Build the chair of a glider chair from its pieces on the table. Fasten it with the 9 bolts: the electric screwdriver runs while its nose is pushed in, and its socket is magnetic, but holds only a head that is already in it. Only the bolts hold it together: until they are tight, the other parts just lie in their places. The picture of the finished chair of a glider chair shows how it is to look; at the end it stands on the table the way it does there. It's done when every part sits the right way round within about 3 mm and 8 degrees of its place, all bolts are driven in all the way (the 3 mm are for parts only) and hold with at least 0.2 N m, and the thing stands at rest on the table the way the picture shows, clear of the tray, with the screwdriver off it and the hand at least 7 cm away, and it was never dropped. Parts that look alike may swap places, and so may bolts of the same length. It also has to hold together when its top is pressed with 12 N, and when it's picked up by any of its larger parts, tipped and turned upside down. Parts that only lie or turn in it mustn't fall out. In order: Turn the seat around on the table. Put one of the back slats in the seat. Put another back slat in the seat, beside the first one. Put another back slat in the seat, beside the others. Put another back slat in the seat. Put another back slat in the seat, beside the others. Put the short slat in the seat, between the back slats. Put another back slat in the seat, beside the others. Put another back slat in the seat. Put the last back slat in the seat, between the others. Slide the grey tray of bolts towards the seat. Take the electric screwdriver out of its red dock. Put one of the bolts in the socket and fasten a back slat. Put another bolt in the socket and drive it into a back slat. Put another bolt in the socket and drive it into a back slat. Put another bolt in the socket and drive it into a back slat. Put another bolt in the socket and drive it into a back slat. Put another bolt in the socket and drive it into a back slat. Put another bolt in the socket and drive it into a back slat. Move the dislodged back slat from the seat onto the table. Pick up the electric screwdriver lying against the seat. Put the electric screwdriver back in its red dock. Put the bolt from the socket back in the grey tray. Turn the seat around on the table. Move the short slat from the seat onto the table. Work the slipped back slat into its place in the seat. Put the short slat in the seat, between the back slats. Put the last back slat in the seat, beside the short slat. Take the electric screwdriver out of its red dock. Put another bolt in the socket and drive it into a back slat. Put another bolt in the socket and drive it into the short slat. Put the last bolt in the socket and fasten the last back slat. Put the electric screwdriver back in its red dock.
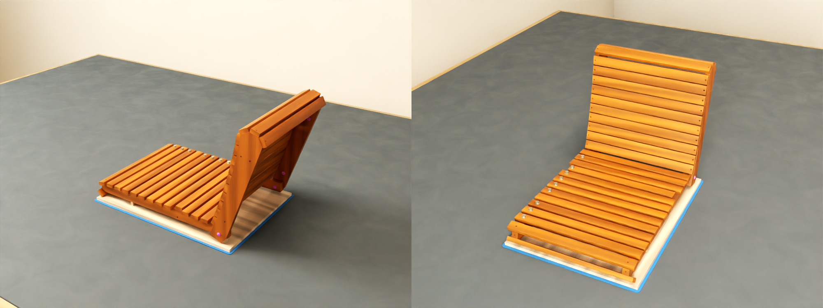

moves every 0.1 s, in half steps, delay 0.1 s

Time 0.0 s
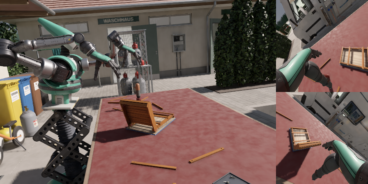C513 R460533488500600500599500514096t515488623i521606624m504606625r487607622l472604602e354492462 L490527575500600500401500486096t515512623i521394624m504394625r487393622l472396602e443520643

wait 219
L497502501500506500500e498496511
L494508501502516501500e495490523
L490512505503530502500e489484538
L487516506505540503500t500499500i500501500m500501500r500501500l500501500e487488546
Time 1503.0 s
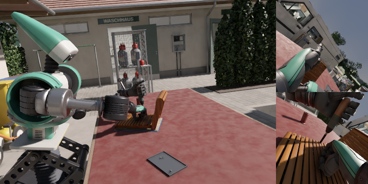C513 R496613536512595530561469573000t518538605i518558609m506543574r490540566l478539559e477554420 L499565542518491402405522480000t554400578i522448585m505451584r488454583l470445583e388598566

Rt500497502 L487504501496498502500r500500494
L487504498494498501500m500499492
L488504500493498500500
L488504497491498499500l501503490
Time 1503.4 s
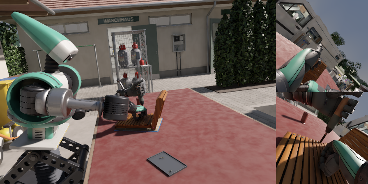C513 R496613536512595530561469573000t518538605i518558609m506543574r490540566l478539559e477554420 L497565543518492402405525480000t554400578i522451590m505455590r489456590l470446591e387599565

hold
Li501499489m500498488r499500487
Li501499488
Li501499488
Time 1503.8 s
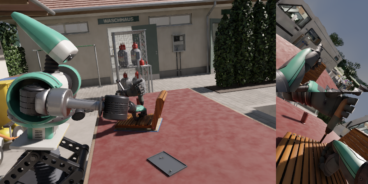C513 R496612536512595530561469573000t518539605i518558609m506543574r490540566l478539559e477554420 L496565543518491402406527480000t554400578i521453590m505452592r489453592l470444592e387600564

L495506497492498505500
Li501498488
Rt498495503 Li501499489
Li501500491
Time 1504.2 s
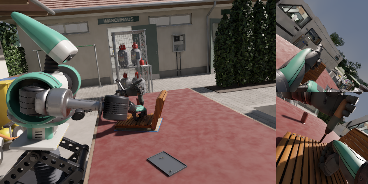C513 R496612536512595530561469573000t519539605i518558609m506543574r490540566l478539559e477554420 L496564542518491402406526480000t554400578i522455583m505453592r489452592l470442592e387599564

Rt498494503 Li501499492
Li501499493
R501500503500500500500t498494503 L498500506497500501500i501500492
Rt498493504 Li501500494
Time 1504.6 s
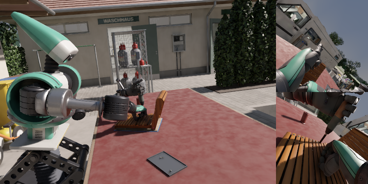C513 R496612536512595530561469573000t518538605i518558608m506543574r490540566l479539559e477554420 L497564542518494402406528481000t554400578i521457577m505451589r488453589l470445590e388599565

Rt499497502 Li502500494
R499508502 Ll500502491
Rt501502499 Li500501497r500498488
L500504507i500500497
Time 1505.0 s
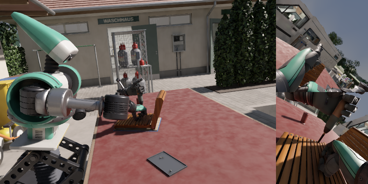C513 R496612536511595530561470573001t517535607i518558608m506543574r490540566l479539559e477553420 L497564542517493402406530482000t554400578i522458570m505451581r488453580l471448581e389599565

L500504507
Rt500501500 Li500500497
Li500500497m500501497
Lr500501497
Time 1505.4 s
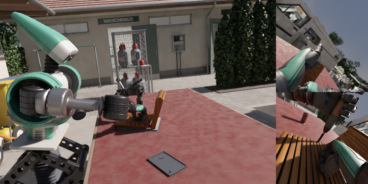C513 R496612536512595530561470573000t517535606i518558608m506543574r490540566l479539559e477553420 L497563542517493402406528482000t554400578i522459566m505452579r489455578l471449580e388599565

Li500500497m500501496
hold
Rt500501501
Li501500497r500501496
